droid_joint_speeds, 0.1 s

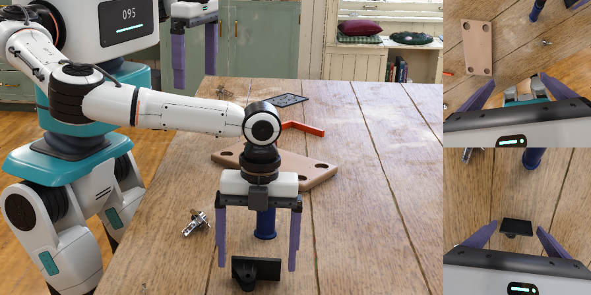R joints 80 32 -88 60 -96 82 -84, 592 -262 46, 0 1 -100, 93 37 0, 112. L joints 105 18 -76 115 -69 100 -79, 304 26 280, 0 0 -100, 0 -100 0, 128. Torso joints 330. Base. Camera 953 -1105 619, -43 83 -36, 89 46 1

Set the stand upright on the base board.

[0.00, 0.00, 0.00, 0.00, 0.00, 0.00, 0.00, 0.44, 0.00, 0.00, 0.00, 0.00, 0.00, 0.00, 0.00, 0.00, 0.000, 0.000, 0.000, 0.00]
